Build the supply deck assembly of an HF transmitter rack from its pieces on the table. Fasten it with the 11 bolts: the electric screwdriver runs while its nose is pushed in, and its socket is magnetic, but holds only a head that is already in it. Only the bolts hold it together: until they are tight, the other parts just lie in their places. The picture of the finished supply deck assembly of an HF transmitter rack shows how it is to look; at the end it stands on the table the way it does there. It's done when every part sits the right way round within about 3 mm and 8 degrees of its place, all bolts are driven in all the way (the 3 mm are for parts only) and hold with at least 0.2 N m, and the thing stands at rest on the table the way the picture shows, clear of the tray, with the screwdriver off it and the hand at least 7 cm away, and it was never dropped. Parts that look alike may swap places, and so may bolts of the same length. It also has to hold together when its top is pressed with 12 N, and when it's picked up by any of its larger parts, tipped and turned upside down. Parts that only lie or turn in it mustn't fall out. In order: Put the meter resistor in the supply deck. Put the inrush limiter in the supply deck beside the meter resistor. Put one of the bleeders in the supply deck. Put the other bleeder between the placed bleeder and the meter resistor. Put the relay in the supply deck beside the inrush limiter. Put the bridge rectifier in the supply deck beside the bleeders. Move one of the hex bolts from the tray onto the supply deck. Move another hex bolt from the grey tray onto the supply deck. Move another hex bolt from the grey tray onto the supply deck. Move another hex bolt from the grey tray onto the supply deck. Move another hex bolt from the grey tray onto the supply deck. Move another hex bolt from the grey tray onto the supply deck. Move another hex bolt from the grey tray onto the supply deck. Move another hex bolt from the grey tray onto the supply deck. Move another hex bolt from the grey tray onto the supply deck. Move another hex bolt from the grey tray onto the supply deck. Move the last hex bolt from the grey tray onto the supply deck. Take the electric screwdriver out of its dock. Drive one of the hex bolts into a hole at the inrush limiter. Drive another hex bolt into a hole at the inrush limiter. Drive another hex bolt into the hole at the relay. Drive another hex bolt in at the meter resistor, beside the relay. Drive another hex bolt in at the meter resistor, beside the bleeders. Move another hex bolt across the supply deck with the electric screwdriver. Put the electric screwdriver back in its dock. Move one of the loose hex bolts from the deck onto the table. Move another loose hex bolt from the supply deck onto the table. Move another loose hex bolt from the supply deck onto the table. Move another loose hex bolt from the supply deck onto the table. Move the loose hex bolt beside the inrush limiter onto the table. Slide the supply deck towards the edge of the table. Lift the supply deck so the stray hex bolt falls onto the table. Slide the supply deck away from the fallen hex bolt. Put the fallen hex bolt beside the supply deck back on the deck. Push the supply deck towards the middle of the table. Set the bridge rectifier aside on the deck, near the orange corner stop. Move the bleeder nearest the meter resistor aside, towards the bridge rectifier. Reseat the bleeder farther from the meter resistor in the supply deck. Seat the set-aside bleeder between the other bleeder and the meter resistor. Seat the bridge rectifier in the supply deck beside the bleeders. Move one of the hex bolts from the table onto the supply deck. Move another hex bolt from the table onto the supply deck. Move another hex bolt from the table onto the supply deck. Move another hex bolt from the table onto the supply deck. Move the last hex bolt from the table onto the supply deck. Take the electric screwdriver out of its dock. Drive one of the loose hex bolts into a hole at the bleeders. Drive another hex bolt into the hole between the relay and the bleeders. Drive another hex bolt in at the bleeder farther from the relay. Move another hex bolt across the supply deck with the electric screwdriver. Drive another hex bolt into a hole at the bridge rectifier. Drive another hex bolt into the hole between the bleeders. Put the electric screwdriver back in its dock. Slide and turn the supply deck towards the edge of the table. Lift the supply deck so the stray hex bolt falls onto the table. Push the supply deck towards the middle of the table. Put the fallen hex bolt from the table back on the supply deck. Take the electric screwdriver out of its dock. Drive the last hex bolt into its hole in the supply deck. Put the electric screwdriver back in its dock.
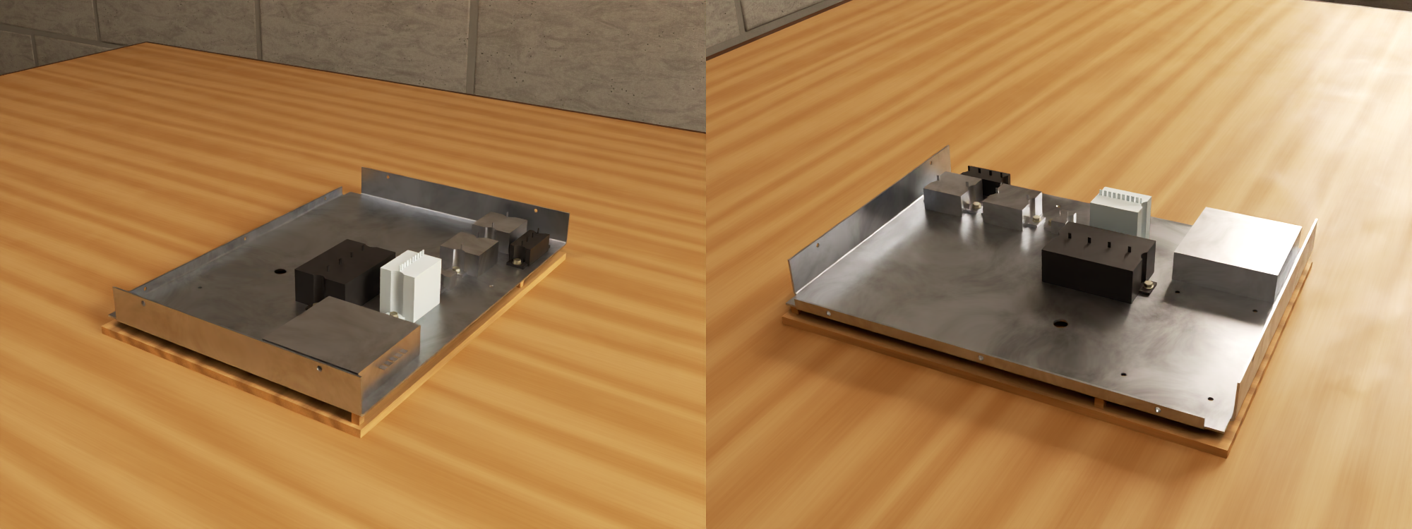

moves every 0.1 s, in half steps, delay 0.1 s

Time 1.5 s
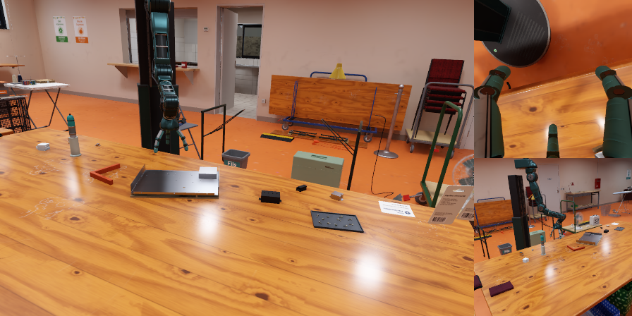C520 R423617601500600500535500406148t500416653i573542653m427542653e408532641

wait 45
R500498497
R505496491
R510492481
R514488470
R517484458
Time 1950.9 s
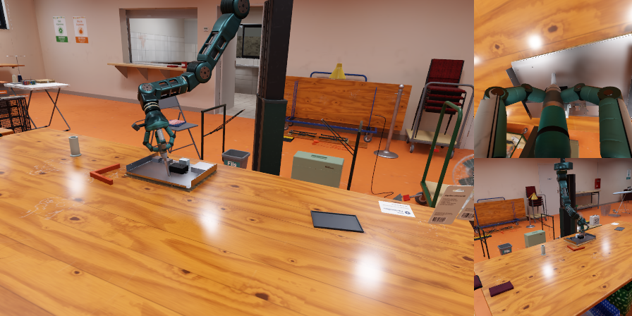C520 R434597525524596489464519591024t500479635i519511634m484509634e461524588

Rt501512492
Rt501512492m510495493
Rt501512492
Rt501512492
Rt501512492
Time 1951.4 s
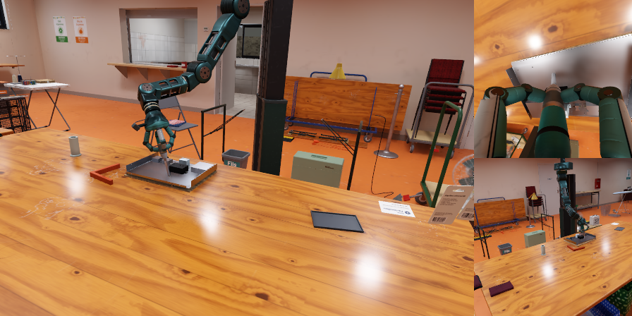C520 R434597525524596489464519591024t500479635i519511634m484509634e461525588

Rt501512492m510495493
Rt501512492i482489485m510495493
Rt501512492i482489485m510495493
Rt501512492i482489485m510495493
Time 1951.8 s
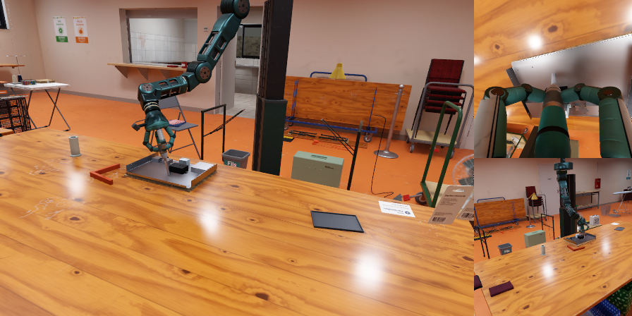C520 R434597525524596489464519591024t500479635i519511634m484509634e461525588

Rt501512492i482489485m510495493
Rt501512492i482489485m510495493
Rt501512492i482489485m510495493
Rt501512492i482488485m510495493
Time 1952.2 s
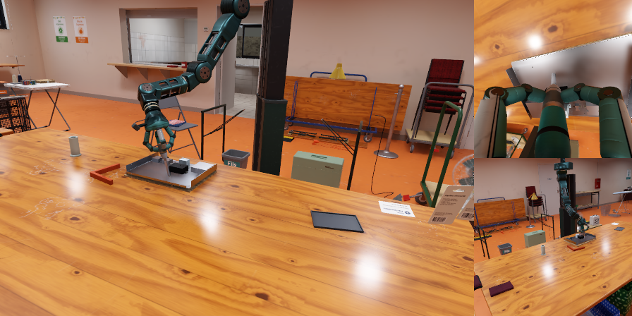C520 R434597525524596489464519591024t500479635i519511634m484509634e461525588

Rt501512492i482488485m510495493
Rt501512492i482488485m510495493
Rt501512492i482488485m510495493
Rt501512492i482488485m510495493
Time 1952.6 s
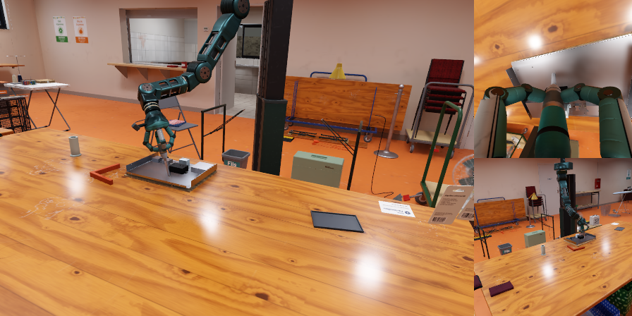C520 R434597525524596489464519591024t500479635i519511634m484509634e461525588

Rt501512492i482488485m510495493
Rt501512492i482488485m510495493
Rt501512492i482488485m510495493
Rt501512492i482488485m510495493
Rt501512492i482488485m510495493
Rt501512492i482488485m510495493
Rt501512492i482488485m510495493
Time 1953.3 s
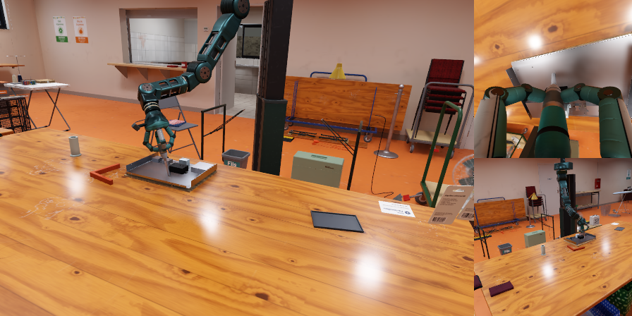C520 R434597525524596489464519591024t500479635i519511634m484509634e461525588

Rt501512492i482488485m510495493
Rt501512492i482488485m510495493
Rt501512492i482488485m510495493
Rt501512492i482488485m510495493
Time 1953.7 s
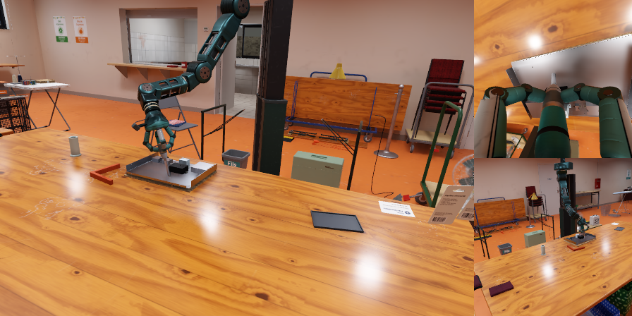C520 R434597525524596489464519591024t500479635i519511634m484509634e461525588

Rt501512492i482488485m510495493
Rt501512492i482488485m510495493
Rt501512492i482488485m510495494
Rt501512492i482488485m510495494
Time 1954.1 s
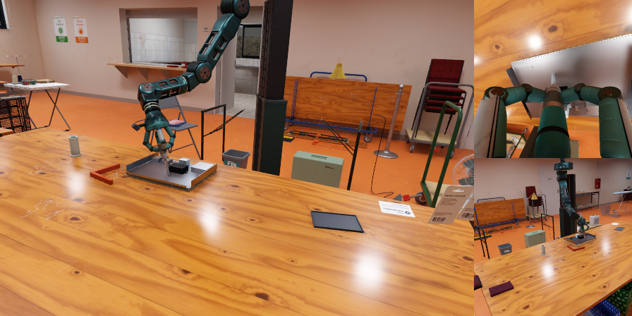C520 R434597525524596489464519591024t500479635i519511634m484509634e461525588

Rt501512492i482488485m510495494
Rt501512492i482488485m510495493
Rt501512492i482488485m510495493
Rt501512492i482488485m510496494
Rt501512492i482488485m510496494
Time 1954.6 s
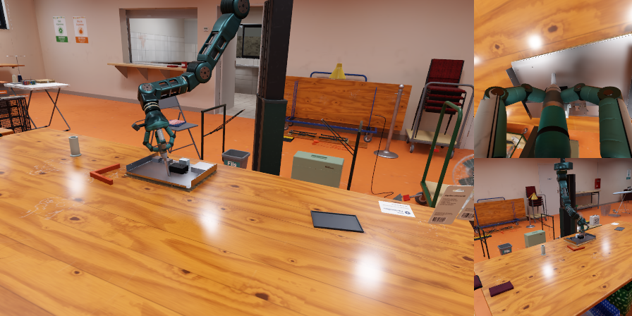C520 R434597525524596489464519591024t500479635i519511634m484509634e461525588

Rt501512492i482488485m510496494
R503500500t501512492i482488485m510496494
R504498499t501512492i482488485m510496494
R506498501t501512492i482488485m510496494
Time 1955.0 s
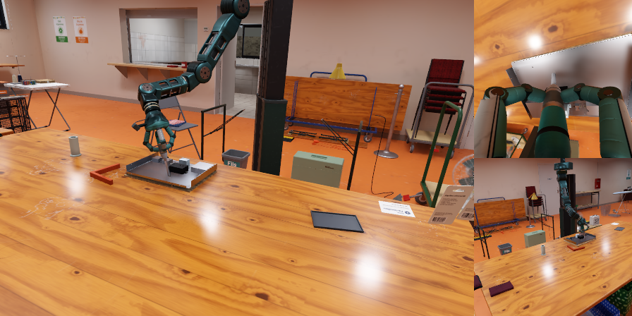C520 R434597525524596489464519591024t500479635i519511634m484509634e461525588

R504500499t501512492i482488485m510496494
R504500499t501512492i482488485m510496494
Rt501512492i482488485m510496494
R502500499t501512492i482488485m510496494
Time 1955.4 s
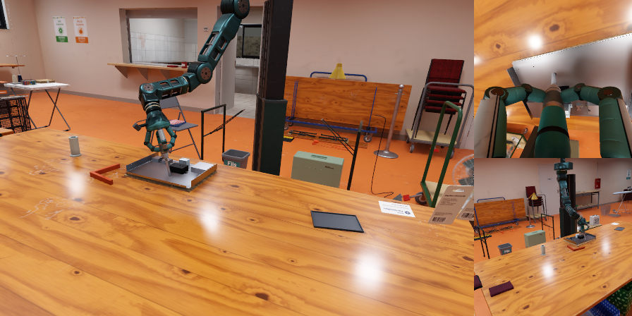C520 R435597525524596489464519591024t500479635i519511634m484509634e461525589

R502500499t501512492i482488485m510496494
R503500500505520496500t501512492i482488485m510496494
R503500500511544494500t501512492i482488485m510496494
R504500499513556494500t501512492i482488485m510496494
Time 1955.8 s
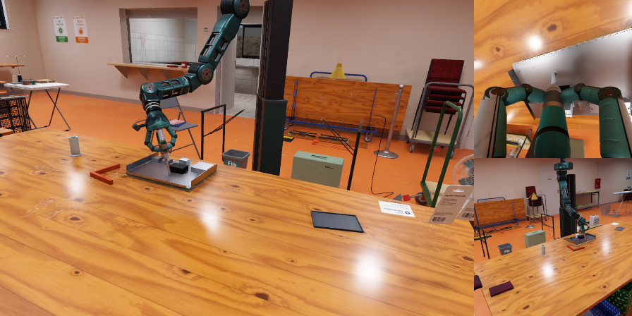C520 R435597525524596489474517595024t500479635i519511634m484509634e462526589

R504500499513556494500t501512492i482488485m510496493
R503500500506522498500t501512492i482488485m510496493
R500500500494476502500t501512492i482488485m510496493
R500500500487446506500t501512492i482488485m510496493
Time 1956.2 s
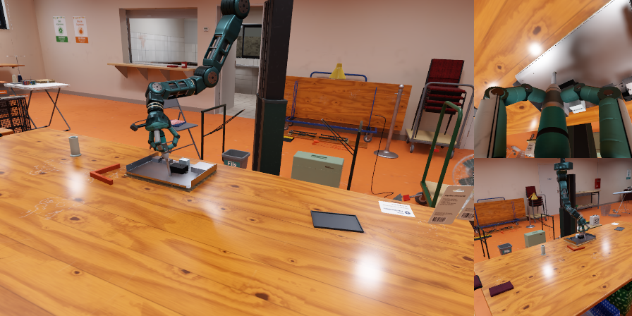C520 R435597524524596489498512599024t500479635i518511634m484509634e468530593

R500500500485440507500t501512492i482488485m510496493
R507498496493458511500t501512492i482488485m510496493
R516496494503484516500t501512492i482487485m510496493
R522494492508498519500t501512492i482487485m510496493
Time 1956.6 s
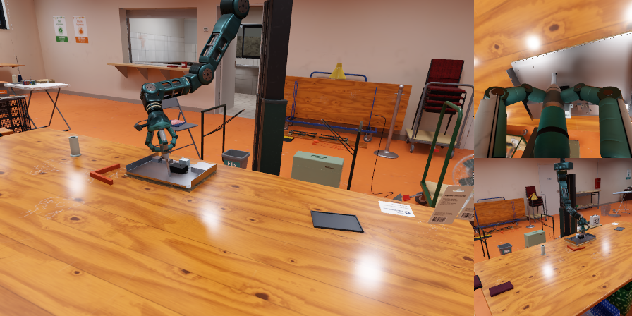C520 R436597524521597491463516592024t500479635i518511634m484509634e463526589

R522494492509500521500t501512492i482488485m510496493
R521494491509500521500i483488485m510496493
R521498491508500522500i482488485m510496493
R516498494504500515500t501512492i482487485m510496493
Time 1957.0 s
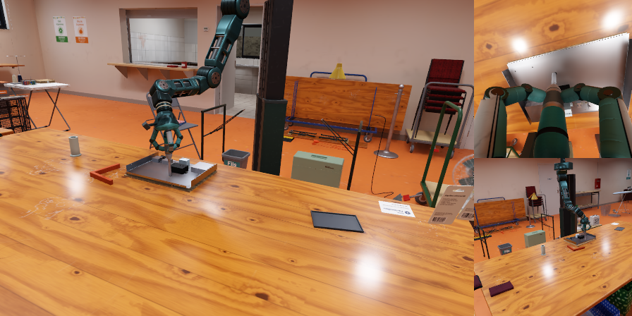C520 R440597522505600498462504592024t500479635i518511634m484509634e471530590

R507498499502500506500t501512492i482487485m511496493
R500498500i482487485m511496493
Rt501512492i482487485m511496493
Rt501512492i482487485m511496493
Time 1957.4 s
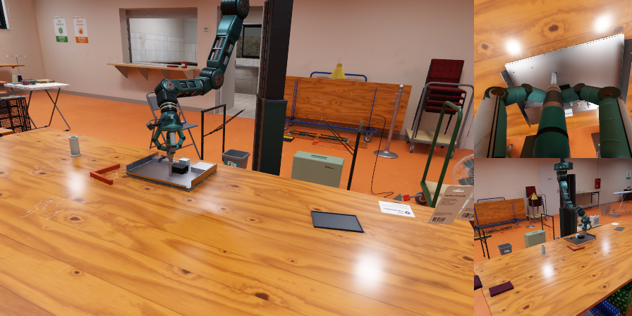C520 R441597522500600499462501592024t500479635i518511634m484509634e474531590

Ri482487485m511496493
Ri482487485m511496493
Ri482487485m511496493
Ri483487485m511496493
R500500500i483487485m511496493
Ri482487485m511496493
R500500500i482487485m511496493
Ri482487485m511496493
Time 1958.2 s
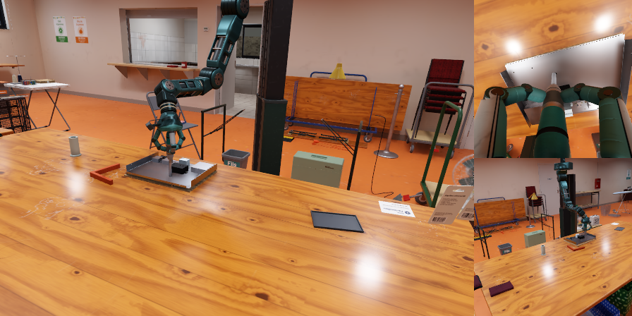C520 R441597522501600499462501592024t500479635i518511634m484509634e474531590

Ri483487486m511496493
Ri483487486m511496493
Ri482487485m511496493
Ri482487485m511496493
Ri483487485m511496493
Ri483487486m511496493
Ri483487485m511496493
Ri482487485m511496493
Ri482487485m511496493
Ri483487486m511496493
Ri483487486m511496493
Ri483487485m511496493
Ri482487485m511496493
Ri483487485m511496493
Ri483487486m511496493
Ri483487486m511496493
Ri483487485m511496493
Ri483487485m511496493
Ri483487486m511496493
Ri483487486m511496493
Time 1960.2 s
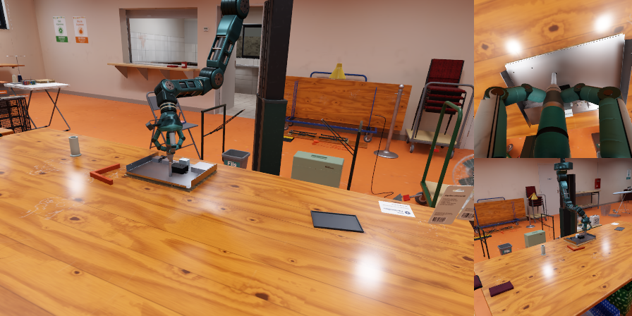C520 R441597522501600499462501592024t500479635i518511634m484509634e474531590

Ri483487486m511496493
Ri483487486m511497493
Ri483487486m511497493
Ri483487486m511497493
Ri483487486m511497493
Ri483487486m511497493
Ri483487486m511497493
Ri483487486m511497493
Ri483487486m511497493
Ri483487486m511497493
Ri483487486m511497493
Ri483487486m511497493
Ri483487486m511497493
Ri483487486m511497493
R500496500i483487486m511497493
R500492500i483487486m511497493
R498484501i483487485m511497492
R497474503i483487485m511497492
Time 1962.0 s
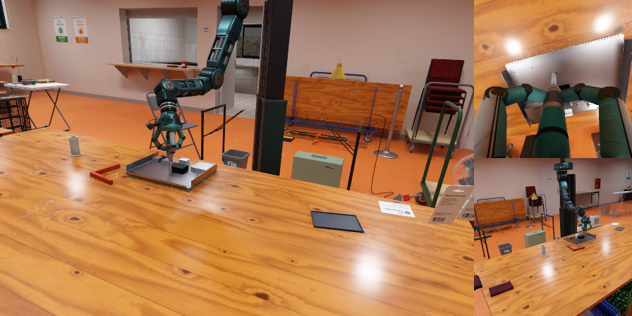C520 R441596522501600499462501592024t500479635i518511634m484509634e474531590

R495464509i483487486m511497493
R491460520i483487486m511497493
R484464537i483487486m511497493
R475472555i483487486m511497493
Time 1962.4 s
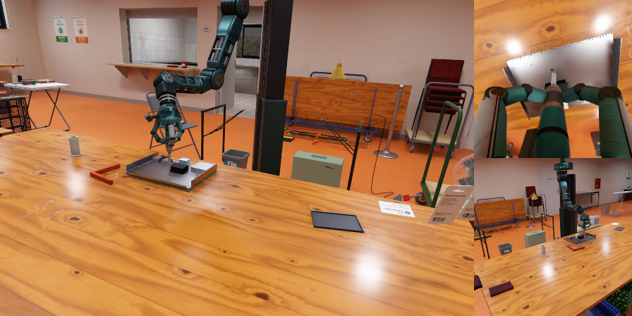C520 R440589525500600499462501592024t500479635i518511634m484509634e474532592

R465482576i483487486m511497493
R457492593i483487485m511497493
R458498600i483486485m511497493
R460502596i483486485m511497493
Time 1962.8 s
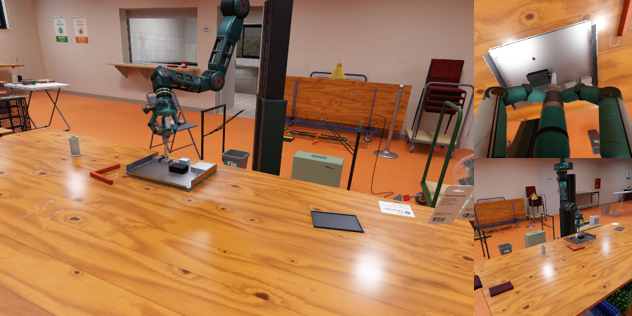C520 R432586542501600499462501592024t500479635i518511634m484510634e475534600

R462508586i483487486m511497493
R468514571i483487486m511497493
R474518550i483486486m511497493
R483518533t501512491i483486485m511497493
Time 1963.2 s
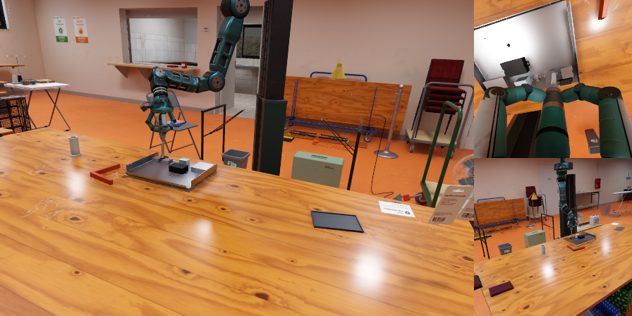C520 R425588559501600499462502592024t500479635i518511634m484510634e475536607

R492516515i483486486m511497493
R498512504i483487486m511497493
Ri483487486m511497493
R500500500i483487486m511497493
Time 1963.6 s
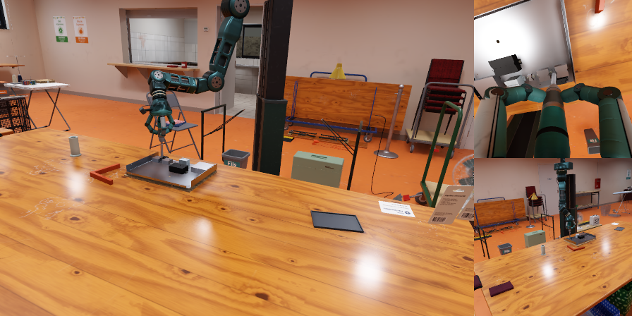C520 R423592562501600499462501592024t500479635i518511634m484510634e474536609

Ri483486486m511497493
Ri483486486m511497493
Ri483486486m511497493
Ri483487486m511497493
Ri484487486m511497493
Ri483486486m511497493
Ri483486486m511497493
Ri483486486m511497493
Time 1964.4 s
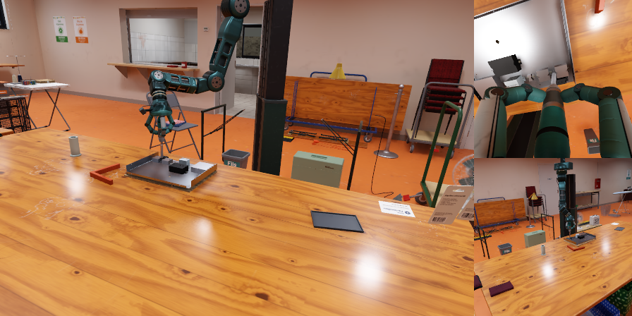C520 R423592562501600499462501592024t500479635i518511634m484510634e474536609

Ri484486486m511497493
Ri484486486m511497493
Ri483486486m511497493
R500504500i483486486m511497493
R500510500i483486486m511497493
R500512500i484486486m511497493
Ri484486486m511497493
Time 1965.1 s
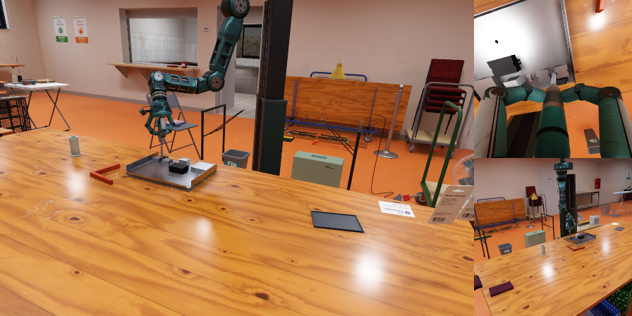C520 R423593562501600499462501592024t500479635i518511634m484510634e474536609

Ri483486486m511497493
Ri483486486m511497493
Ri483486486m511497493
Ri484486486m511497493
Ri484486486m511497493
Ri484486486m511497493
R501500502i483486486m511497493
R501502502i483486486m511497493
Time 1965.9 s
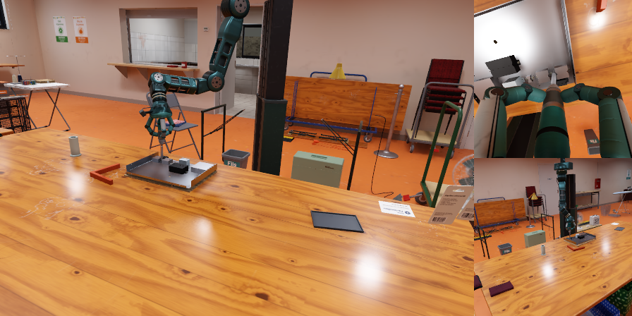C520 R423594562501600499462501592024t500479635i518511634m484510634e474536609

R503504500i484486486m511497493
Ri484486486m511497493
Ri484486486m511497493
R500502500i484486486m511497493
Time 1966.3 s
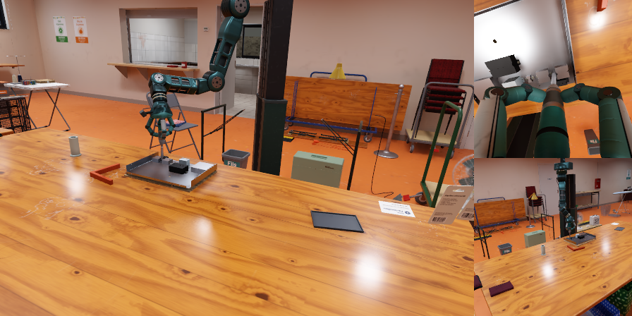C520 R424594562500600499462501592024t500479635i518511634m484510634e475536609

Ri484486486m511497493
Ri484486486m511497493
Ri484486486m511497493
Ri484486486m511497493
Ri484486486m511497493
Ri484486486m511497493
Ri484486487m511497493
Ri484486486m511497493
R500500500i484486486m511497493
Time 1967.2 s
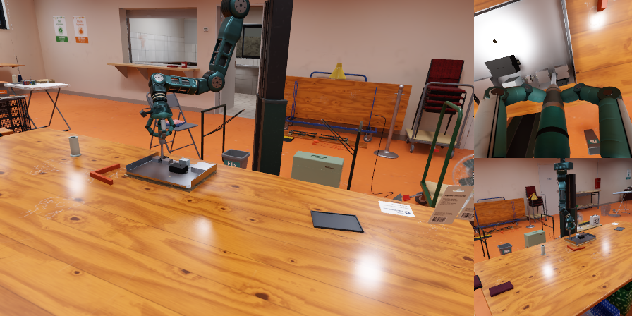C520 R424594562500600499462501592024t500479635i518511634m484510634e475536609

R497498500i484486486m511497493
Ri484486486m511497493
R494498499i484486486m511497493
Ri484486486m511497493
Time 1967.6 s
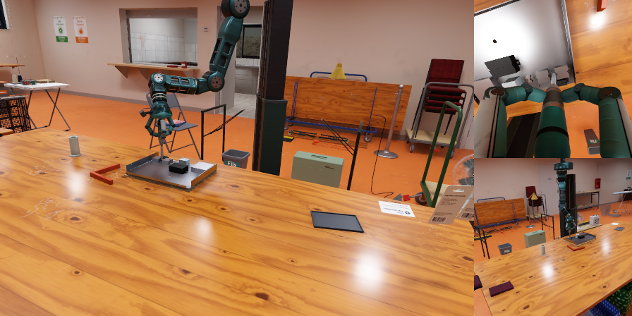C520 R423594562501600499462501592024t500479635i518511634m483510634e474536609

R496498501i484486486m511497493
R496498501i484486486m511498493
Ri484486486m511498493
Ri483486485m511498493
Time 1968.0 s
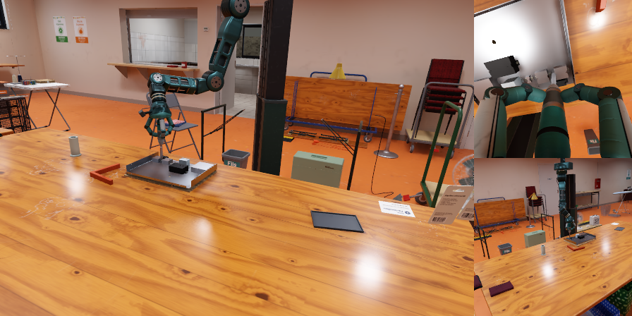C520 R423594562501600499462501592024t500479635i518510634m483510634e474535608

R498500501i483486485m511498493
Ri484486486m511498493
R503500500i484486486m511498493
Ri483486485m511498493
